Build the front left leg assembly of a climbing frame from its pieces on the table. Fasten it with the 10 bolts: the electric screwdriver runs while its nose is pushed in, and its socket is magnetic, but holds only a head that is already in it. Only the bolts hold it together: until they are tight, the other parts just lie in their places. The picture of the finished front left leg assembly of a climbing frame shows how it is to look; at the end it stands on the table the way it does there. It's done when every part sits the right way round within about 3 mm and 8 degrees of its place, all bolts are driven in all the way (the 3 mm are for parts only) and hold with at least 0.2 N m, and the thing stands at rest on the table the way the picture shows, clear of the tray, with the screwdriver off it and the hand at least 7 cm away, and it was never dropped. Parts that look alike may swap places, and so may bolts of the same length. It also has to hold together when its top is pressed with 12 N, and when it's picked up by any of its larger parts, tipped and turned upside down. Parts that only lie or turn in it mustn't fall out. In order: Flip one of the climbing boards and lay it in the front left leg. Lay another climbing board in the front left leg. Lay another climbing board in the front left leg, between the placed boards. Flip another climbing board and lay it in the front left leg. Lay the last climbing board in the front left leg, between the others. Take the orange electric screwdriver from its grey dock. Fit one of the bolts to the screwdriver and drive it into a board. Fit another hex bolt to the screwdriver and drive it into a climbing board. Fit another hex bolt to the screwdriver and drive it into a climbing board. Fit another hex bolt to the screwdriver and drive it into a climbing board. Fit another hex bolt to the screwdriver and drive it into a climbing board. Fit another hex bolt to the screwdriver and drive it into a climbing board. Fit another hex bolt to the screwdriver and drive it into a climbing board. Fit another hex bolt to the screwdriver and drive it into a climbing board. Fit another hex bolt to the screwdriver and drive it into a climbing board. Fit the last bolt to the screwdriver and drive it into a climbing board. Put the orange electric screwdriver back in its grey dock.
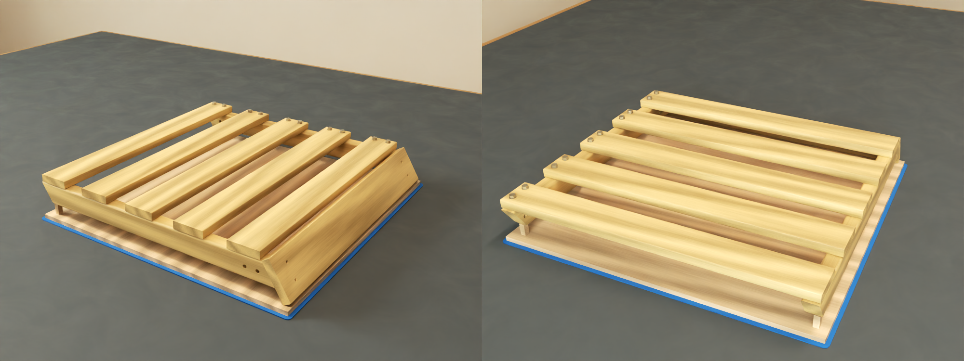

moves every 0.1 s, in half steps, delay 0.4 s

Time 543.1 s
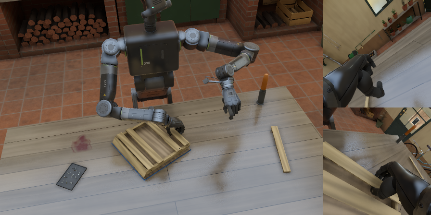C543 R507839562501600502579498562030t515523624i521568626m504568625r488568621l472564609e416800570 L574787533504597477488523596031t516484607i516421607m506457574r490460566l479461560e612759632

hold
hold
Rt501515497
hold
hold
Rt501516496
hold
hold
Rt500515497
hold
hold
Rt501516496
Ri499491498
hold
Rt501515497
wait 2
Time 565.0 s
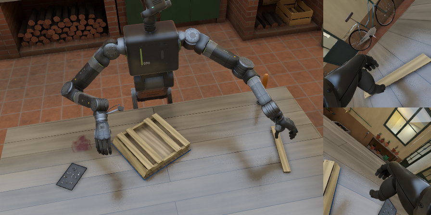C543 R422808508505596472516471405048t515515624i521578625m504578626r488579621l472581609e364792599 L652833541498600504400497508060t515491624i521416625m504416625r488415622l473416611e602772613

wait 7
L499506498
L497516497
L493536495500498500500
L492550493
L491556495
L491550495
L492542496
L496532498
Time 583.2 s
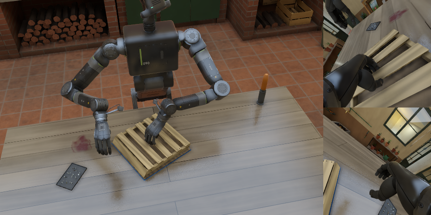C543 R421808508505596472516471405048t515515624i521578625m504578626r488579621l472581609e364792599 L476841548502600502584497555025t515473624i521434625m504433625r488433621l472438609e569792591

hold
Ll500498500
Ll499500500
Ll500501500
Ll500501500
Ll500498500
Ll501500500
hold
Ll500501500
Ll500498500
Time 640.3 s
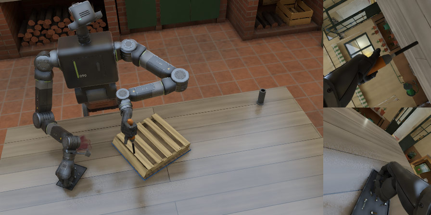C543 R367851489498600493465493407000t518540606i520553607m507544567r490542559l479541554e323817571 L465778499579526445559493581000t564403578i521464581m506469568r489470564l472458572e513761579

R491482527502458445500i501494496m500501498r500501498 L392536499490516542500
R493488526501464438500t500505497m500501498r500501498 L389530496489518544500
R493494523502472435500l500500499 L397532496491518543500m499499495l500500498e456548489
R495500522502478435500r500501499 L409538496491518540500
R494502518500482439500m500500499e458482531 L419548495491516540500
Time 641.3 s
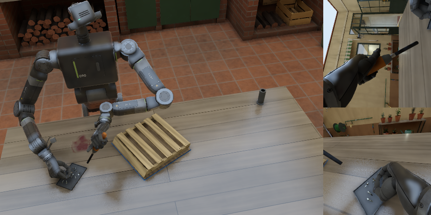C543 R366847498571570510512502401000t518540606i519553608m507545563r490543556l478542551e294810585 L420803497542552426566539565000t564403578i521464581m505469568r489470564l472458572e493785570

L483520498i500501495m500499495r499499496l500500498
L494506499501502502500
hold
Lm500499495
hold
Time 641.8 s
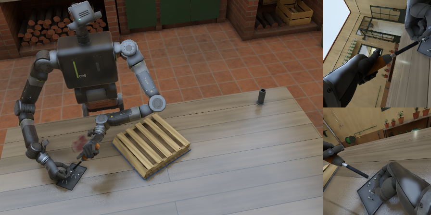C543 R366848498581557511515499401000t518540606i519553608m507545563r490543556l478542551e294811588 L406819494527555421562553558000t564403578i521464581m505470568r490470563l472458572e483797573

Ll500500498
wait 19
L496502498
L493506495
L492506496
R501496502 L493504498
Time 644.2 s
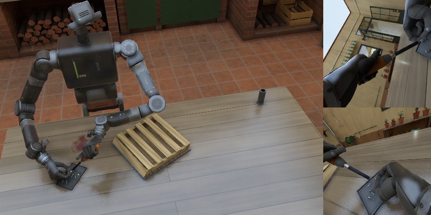C543 R366848498581557511515499401000t518540606i519553608m507545563r490543556l478542551e294811588 L406820494526555421563552558000t564403578i521465581m506470567r489470563l472458572e483797573

L496502501
hold
hold
R501498502
hold
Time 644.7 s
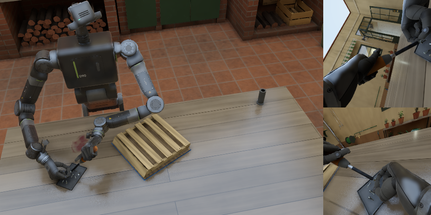C543 R366847498581557511515499401000t518540606i519553608m507545563r490543556l478542551e294811588 L404821493526555421563552558000t564403578i521465581m506470567r489470563l472458572e480798573

hold
hold
R501498502
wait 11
Rt500505498 L500496503
L498496504
L498498504
L501500504
L504500502
hold
L503498497
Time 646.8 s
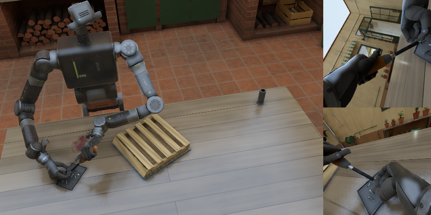C543 R366847499581557511515499401000t518541606i519553608m507545563r490543556l478542551e294811588 L403821494526555421563553558000t564403578i521465581m506470567r489470563l472458572e480798573

hold
L499496498
L497494503
L498496504e499496496
L501498507
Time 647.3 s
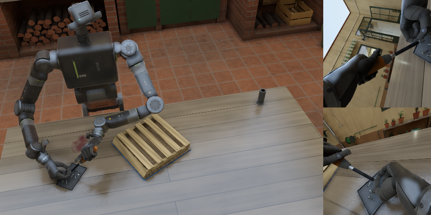C543 R366847499581557511515499401000t518541606i519553608m507545563r490543556l478542551e294811588 L404822493526555421563552558000t564403578i521465581m506470567r489470563l472458572e480799573

L504500505
hold
L502500499
L500498497
L500496497
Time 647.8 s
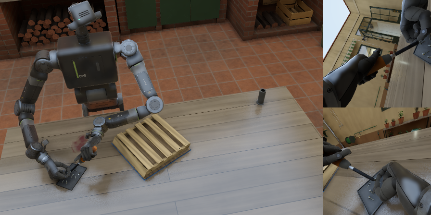C543 R366847499581557511515499401000t518541606i519553608m507545563r490543556l478542551e294811588 L403822494526555421563553557000t564403578i521465581m506470567r489470563l472458572e480798572

L500494500
L501496504i500501495m499499495
hold
hold
Ri501494496 L501498502
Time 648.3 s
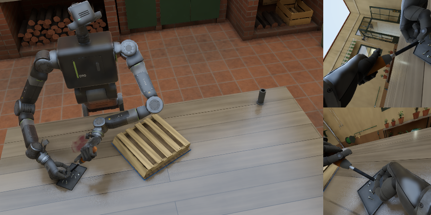C543 R366847499581557511515499401000t518541606i519553608m507545563r490543556l478542551e294811588 L403822493526556421563552558000t564403578i521465580m506470567r489470563l472458572e479798572

hold
hold
hold
hold
hold
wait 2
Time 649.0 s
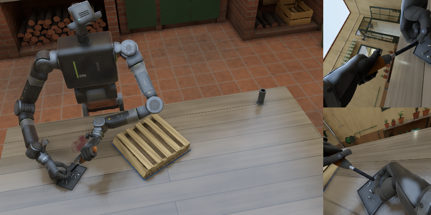C543 R366847499581557511515499401000t518541606i519552608m507545563r490543556l478542551e294811588 L403822493526555421563553558000t564403578i521465580m505470567r489470563l472458572e479798572

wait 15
L501498502
L498498501498502501500
L497496500492510499500
L496494498486516498500
Rt501505497 L496494495483518498500r500499496
L495494497483518498500
L496494498483518498500m500499494
L497496500486514498500r499499496
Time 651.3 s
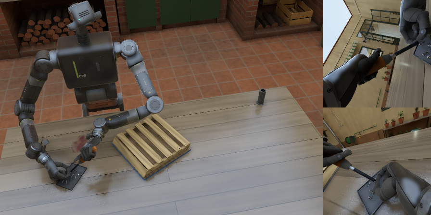C543 R366847499581557511515499401000t517540606i519553608m507545563r490543556l478542551e294811588 L402822493523552418565554553000t564403578i521465580m505470567r489471563l472458572e480798572

L501498502501498502500l500500498
L505502503515484503500
L505504506524476504500i500501495
L505504509524476504500
L505504509524474504500r500499496
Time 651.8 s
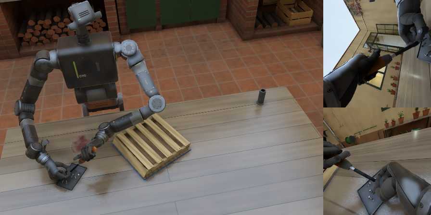C543 R366847499581557511515499401000t517540606i519552608m507545563r490543556l478542551e294811588 L400820492512540409573559535000t564403578i521465580m505470567r489471563l472458571e483797573

L505504509524474504500
L505504509527474504500i500501495
L506504511527476504500
L506502511524476504500r499499496
L503502510524474504500
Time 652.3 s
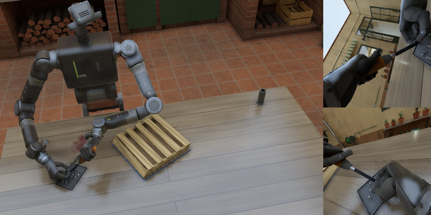C543 R366847499581557511515499401000t517540606i519553608m507545563r490543556l478542551e294811588 L402823494528557423561552560000t564404578i521466580m505470566r489471562l472458571e478800573

L503502510524474504500
L502502512524476504500
L502502512524476504500i500501495
L502500512527474504500
L502500512527474504500
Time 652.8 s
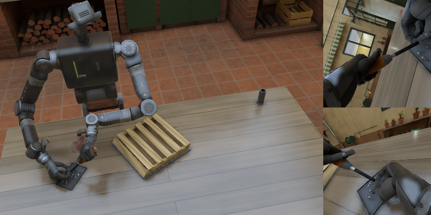C543 R366847499581557511515499401000t517540606i519553608m507545563r490543556l478542551e294811588 L404825497540573444544538581000t564404578i521466580m505471566r489471562l472458571e470803572

L500500510521478504500
L501498507512488503500
hold
hold
L501498502500500500500l500500498
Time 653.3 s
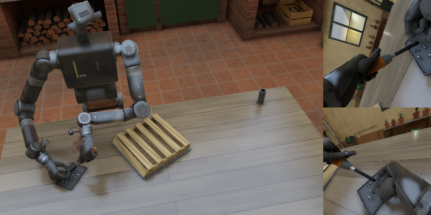C543 R366847499581557511515499401000t517540606i519553608m507545563r490543556l478542551e294811588 L405827500547583471524520595000t564404578i521466579m505471566r489471562l472458571e460804570

hold
hold
hold
hold
Lr500499496
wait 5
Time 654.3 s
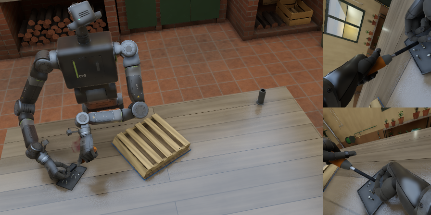C543 R366847499581557511515499401000t517540606i519553608m507545563r490543556l478542551e294811588 L406827501547585475520517597000t564403578i521466579m505471566r489471562l472459571e457804570

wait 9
Li500501495
hold
hold
hold
L501496502
hold
hold
Rt501504498i501495497 L501496502
Rt500502499i500498499 L504494502
Rt500499500i500501500 L504492502
R501500502 L511486501
Rt500498500i500502500 L521476501500500500500
Rt500497500i500503500 L537458501501502494500
Rt500495500i499506500m500499504r500498503l501498502 L554438500500504487500m500499494
Rt500497500m500498507r500499503l501498503 L567422497499508480500
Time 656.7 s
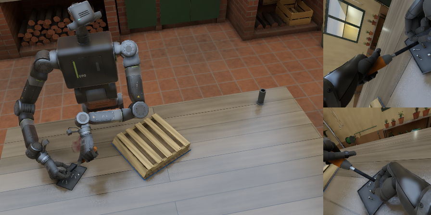C543 R366847499581557511515499401000t517540606i519553608m507545563r490543556l478542551e294811588 L406827501548584475520517597000t564404578i521466579m505471566r489471562l472459571e458804570

Rt500499500i499502500m500498507r500498506l501498505 L574416497500508474500i500501495
R501498502500502503500t500499500i500501500m499500506l500499504 L583418495502508470500r499498496e561450477
R501496502502502506500m500500502r500500504 L587430494501510469500
R502496506505506516500i500501500m500500502r500500502l500500502 L597446494501510469500i500501495
R506494511508510529500m500500502r500500502 L607462496502510468500
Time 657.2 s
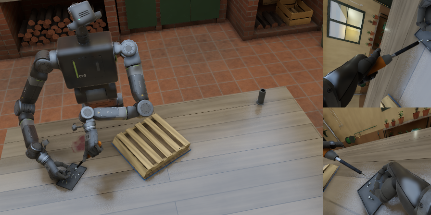C543 R366848499581557511515499401001t517535606i518559608m507544566r490542559l478540553e294811588 L416815501554580474524515596000t564404578i521466579m506471566r489471562l472459571e466800568

R507494515510516541500l501500502 L607470496501508469500
R505492516510522548500m500500502r500500502 L600474497500508472500e579460529
R505494516511528552500r500499501 L596476498500508472500
R504494515509534557500r500499501l500500501 L607478499501510469500
R505494516508540558500 L615486503502510468500
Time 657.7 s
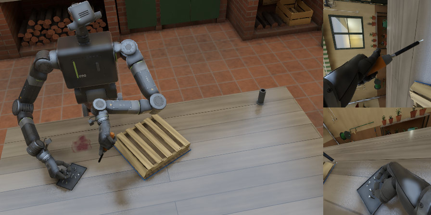C543 R366847500575565510511504401002t517534606i518560608m507543572r490541564l478539558e291809587 L440798498572562468536506593000t565404578i521467579m506471566r489471562l472459571e484789567

R505498519508546555500m500501500 L619494502502508470500i500501495e579456570
R506500521509552549500 L609504502500506477500
R506504521508558542500 L590516500500504487500
R506506521506562536500 L561526500501504494500
R506506521502560532500 L532524498500502497500
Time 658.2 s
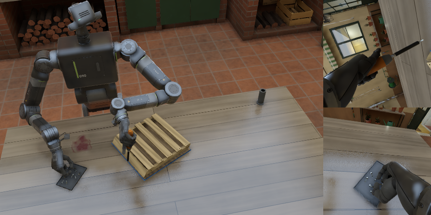C543 R366846504541591503481511402002t517534606i518560608m507543574r490540566l479539560e302815586 L467792497583540462544494590000t565404578i521467579m506471565r489471562l472459571e505779577

R505504519500554528500 L510520500
R504504515500540523500
R503504510500524516500
hold
hold
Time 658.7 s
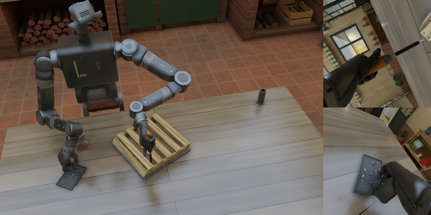C543 R367846510506600496433501426003t517534606i518560608m507544574r490540566l479539560e326821581 L488796497586530459546489588000t565404578i521467579m506471565r489471561l472459571e516774591

R498498501500500500500
hold
hold
hold
hold
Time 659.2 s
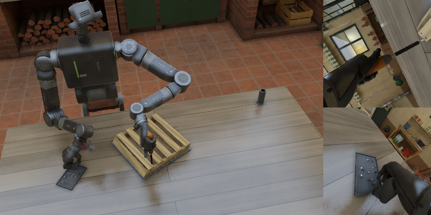C543 R368847513494600495420492441003t517534606i518560608m507544574r490540566l479539560e335821579 L488797496586529459546489588000t565404578i521467579m506471565r489471561l472459571e516775591

hold
hold
hold
hold
hold
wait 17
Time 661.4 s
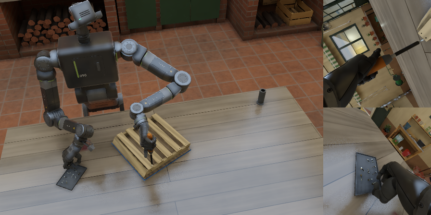C543 R368847513493600495420492441003t517534606i518560608m507544574r490540566l479539560e335821579 L488797496586530459546489588000t565404578i521467579m506471565r489471561l472459571e516775591

hold
hold
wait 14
Li500501495
L495498504
L493500503
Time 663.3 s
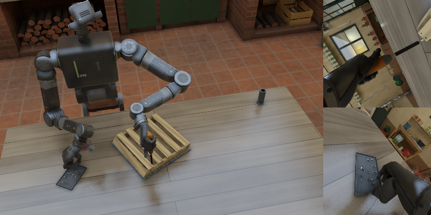C543 R368847513493600495420492441003t517534606i518560608m507544574r490540566l479539560e335821579 L488797496586530459546489588000t565404578i521467579m506471565r489471561l472459571e516775591

L494502502
L496502501
L497504503
L497506503
L498506501
L498504501
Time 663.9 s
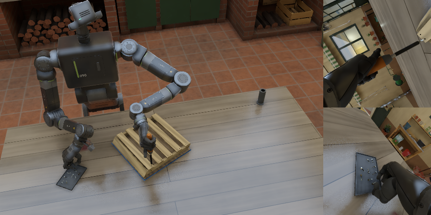C543 R368847513493600495420492441003t517534606i518560608m507544574r490540566l479539560e335821579 L487798497586529459546489588000t565404578i521467578m506471565r489471561l472459571e515775591

L498504501
L497504503
hold
hold
hold
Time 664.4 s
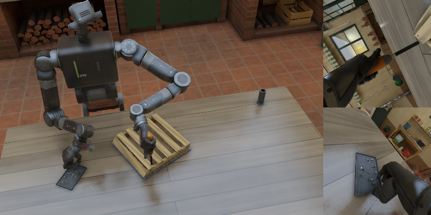C543 R368847513493600495420492441003t517534606i518560608m507544574r490540566l479539560e335821579 L487800497586530459546489588000t565404578i521467578m506471565r489471561l472459571e515776591

L497496500
hold
hold
hold
hold
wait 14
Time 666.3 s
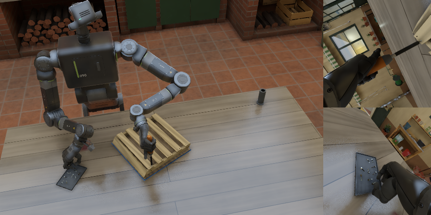C543 R368847513493600495420492441003t517534606i518560608m507544574r490540566l479539560e335821579 L487801497586530459546489588000t565404578i521467578m506471565r489471561l472459571e515776591

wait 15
L496498501
L494500499
L494500499
L494502499
L496502498
L498500494
hold
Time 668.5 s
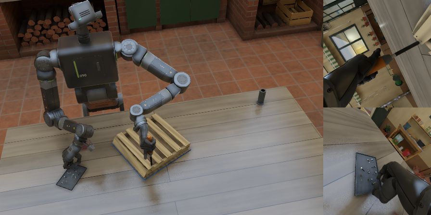C543 R368847513493600495420492441003t517534606i518560608m507544574r490540566l479539560e335821579 L487801497586529459546489588000t565404578i521467578m506471565r489471561l472459571e515776591

L495500504i500501494
L495498509
L493498513
Lr500498496l500500498
L498498501
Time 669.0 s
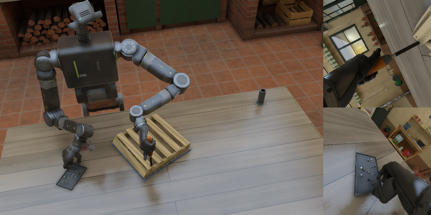C543 R368846513493600495420492441003t517534606i518560608m507544574r490540566l479539560e335821579 L487802496586530459546488588000t565404578i521467578m506471565r489471561l472459571e514777590

L503498495
L507498492
hold
L494496499
L488496502
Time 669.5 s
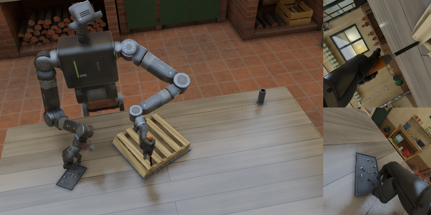C543 R368847513493600495420492441003t517534606i518560608m507544574r490540566l479539560e335821579 L487802497586529459546489588000t564404578i521467578m506471565r489472561l472459571e515777591

L485496504
hold
L498498504
L505498503
L509498505
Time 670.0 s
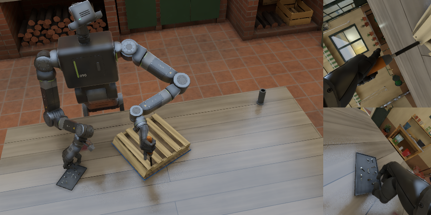C543 R368847513493600495420492441003t517534606i518560608m507544574r490540566l479539560e335821579 L487802496586530459546488588000t565404578i521467578m506471565r489472561l472459571e514777591

L507498502
L497498497
L491498495
L487496493
L489496496
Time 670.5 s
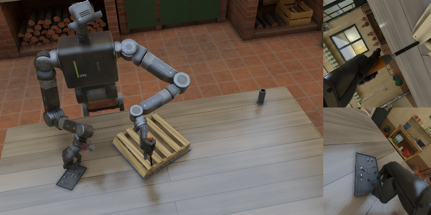C543 R368847513493600495420492441003t517534606i518560608m507544574r490540566l479539560e335821579 L487802497586529459546489588000t565404578i521467578m506471565r489472561l472459571e515777592

L495498504m500498494
L500498510
L502498512
L502496506
L500498500r499498496
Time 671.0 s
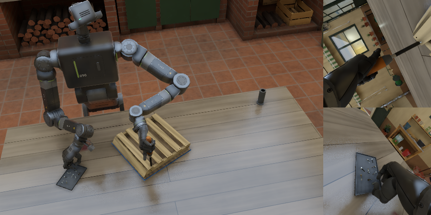C543 R368847513493600495420492441003t517534606i518560608m507544574r490540566l479539560e335821579 L486802496586529459546488588000t565404578i521468578m506471565r489472561l472459571e514777590

L498498494
L495498494
hold
L496496501
L497496505
